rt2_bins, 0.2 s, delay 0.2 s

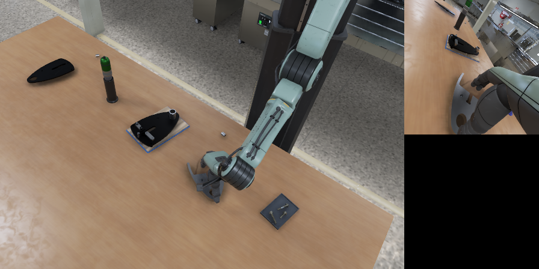R 387 -267 50, -1 1 -100, -93 -36 0, 115, tips 19 -13 147, 31 125 149, 8 126 150, -13 48 80. Base. Camera 973 -292 998, -63 -3 -77, -13 99 7

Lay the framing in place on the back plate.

0 129 129 119 128 128 128 0 128 128 128 128 128 128 128 128 128 128 128 128 128 128 128
